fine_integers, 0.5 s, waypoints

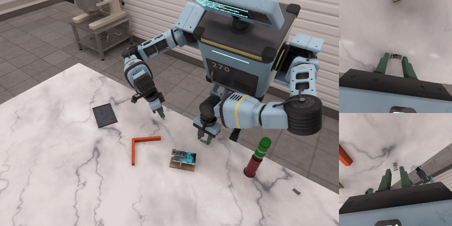R 406 -195 49, -26 22 -94, -64 -77 0, 24. L 399 43 14, 0 0 -100, -7 -100 0, 37. Base. Camera 990 261 798, -58 -40 -71, -58 81 1
40623,-19470,4901,-28023,10204,4954,2363,39902,4340,1396,31357,-1116,12,3695,0,0,0

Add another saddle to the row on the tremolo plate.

40633,-19464,4942,-28023,10200,4948,2363,40049,4297,1213,31356,-1108,25,3695,2,1,0
